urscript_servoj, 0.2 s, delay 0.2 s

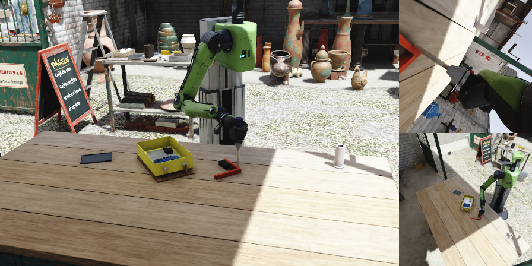R joints -7 32 108 -20 -59, 563 -356 936, 78 -62 -11, 61 79 -10, 0, tips 36 63 103, 20 35 71, 6 34 70, -9 30 66. Torso joints 714. Base. Camera 1873 -1265 1590, -81 45 -37, 50 87 -3
servoj([-0.1138, 0.5516, 1.8802, -0.3528, -1.0282])
rq_move(255)
set_thumb([0.036, 0.063, 0.103])
set_index([0.020, 0.035, 0.071])
set_middle([0.006, 0.034, 0.070])
set_ring([-0.009, 0.030, 0.066])
set_torso([0.714])
set_base([0.000, 0.000, 0.0000])

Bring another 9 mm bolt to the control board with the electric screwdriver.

servoj([-0.1130, 0.5612, 1.8772, -0.3486, -1.0211])
set_thumb([0.035, 0.065, 0.102])
set_index([0.022, 0.046, 0.057])
set_middle([0.006, 0.043, 0.058])
set_ring([-0.010, 0.040, 0.052])
set_base([0.000, 0.000, -0.0002])
